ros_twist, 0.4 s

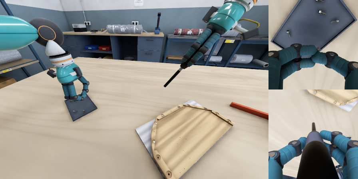R 534 -103 199, -4 43 -90, -92 33 20, 18, tips 0 -17 144, 12 19 146, -12 17 146. L 436 292 43, 0 -11 -99, 100 7 0, 0, tips 0 6 129, 12 -3 130, -12 -4 130. Base. Head 12 36. Camera 194 18 297, 79 16 -59, 20 -98 0

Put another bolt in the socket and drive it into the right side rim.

right_twist: {linear: {x: 0.000, y: 0.000, z: 0.000}, angular: {x: 0.00, y: 0.00, z: 0.00}}
right_gripper: {position: 0.004}
right_thumb: {thumb_x: 0.000, thumb_y: 0.000, thumb_z: 0.000}
right_index: {index_x: 0.000, index_y: 0.000, index_z: 0.000}
right_middle: {middle_x: 0.000, middle_y: 0.000, middle_z: 0.000}
left_twist: {linear: {x: 0.029, y: -0.116, z: 0.008}, angular: {x: -0.43, y: 0.30, z: 1.47}}
left_gripper: {position: 0.000}
left_thumb: {thumb_x: 0.000, thumb_y: 0.000, thumb_z: 0.000}
left_index: {index_x: 0.000, index_y: 0.000, index_z: 0.000}
left_middle: {middle_x: 0.000, middle_y: 0.000, middle_z: 0.000}
cmd_vel: {linear: {x: 0.000, y: 0.000}, angular: {z: 0.000}}
head: {pan: 0.00, tilt: 0.00}
